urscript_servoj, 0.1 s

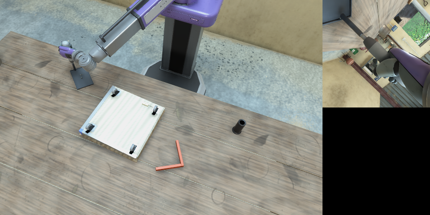R joints 27 71 199 -84 -82 11, 508 -486 159, -85 -52 -4, 52 -83 -19, 0, tips 35 65 102, 18 32 75, 6 29 74, -8 26 68, -20 27 70. Torso joints 690. Base. Camera 1275 283 1107, -51 -14 -85, -35 94 5
servoj([0.4719, 1.2314, 0.199, -1.4635, -1.4377, 0.1954])
rq_move(255)
set_thumb([0.035, 0.065, 0.102])
set_index([0.018, 0.032, 0.075])
set_middle([0.006, 0.029, 0.074])
set_ring([-0.008, 0.026, 0.068])
set_little([-0.020, 0.027, 0.070])
set_torso([0.690])
set_base([0.000, 0.000, 0.0000])

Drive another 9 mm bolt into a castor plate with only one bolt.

servoj([0.4762, 1.2341, 0.198, -1.4647, -1.4343, 0.1928])
rq_move(254)
set_thumb([0.035, 0.066, 0.101])
set_index([0.019, 0.032, 0.073])
set_middle([0.005, 0.029, 0.074])
set_ring([-0.009, 0.029, 0.053])
set_little([-0.017, 0.027, 0.051])
